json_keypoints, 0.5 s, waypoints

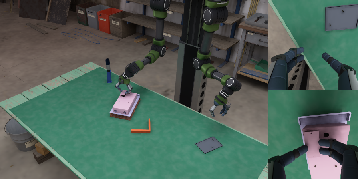R 464 -248 98, 7 -1 -100, -43 90 -4, 25, tips 0 -21 129, 12 21 131, -12 21 131. L 264 440 132, 0 0 -100, 86 -51 0, 48, tips 0 33 145, 12 -32 147, -12 -32 146. Base. Camera 1633 961 1231, -61 -57 -55, -68 73 -1
{"right": {"points": [455.5, -245.9, 217.7, 473.3, -267.8, 99.0, 454.2, -227.6, 97.1], "thumb": [0.0, -20.7, 129.1], "index": [11.5, 20.9, 131.0], "middle": [-11.5, 20.9, 131.0]}, "left": {"points": [264.2, 440.2, 251.6, 293.1, 422.6, 131.5, 234.4, 457.0, 131.6], "thumb": [0.0, 33.1, 145.5], "index": [11.5, -32.4, 146.9], "middle": [-11.5, -31.7, 146.3]}, "base": [0.0, 0.0, 0.000]}

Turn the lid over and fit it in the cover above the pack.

{"right": {"points": [456.4, -245.5, 205.6, 472.0, -261.6, 86.8, 459.2, -234.6, 85.2], "thumb": [0.0, -12.2, 124.7], "index": [11.5, 14.1, 127.6], "middle": [-11.5, 14.6, 128.5]}, "left": {"points": [264.3, 440.3, 251.6, 293.3, 422.6, 131.6, 234.4, 457.1, 131.6], "thumb": [0.0, 32.5, 145.1], "index": [11.5, -32.3, 147.0], "middle": [-11.5, -31.4, 146.2]}, "base": [0.0, 0.1, 0.000]}
